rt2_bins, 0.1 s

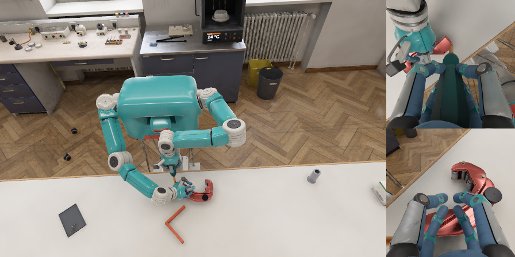R 390 155 827, -49 66 -57, 80 8 -59, 16, tips 0 -15 123, 15 0 123, 0 15 123, -14 0 123. L 349 68 969, 0 0 -100, 6 -100 0, 23, tips 0 19 122, 18 0 122, 0 -17 122, -18 0 122. Base. Camera 956 196 1930, -67 -1 -74, 2 100 -4

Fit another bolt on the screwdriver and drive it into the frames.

0 128 128 128 128 128 128 221 128 128 128 128 128 128 128 128 128 128 128 128 128 128 128 128 128 128 238 128 128 128 128 128 128 128 128 128 128 128 128 128 128 128
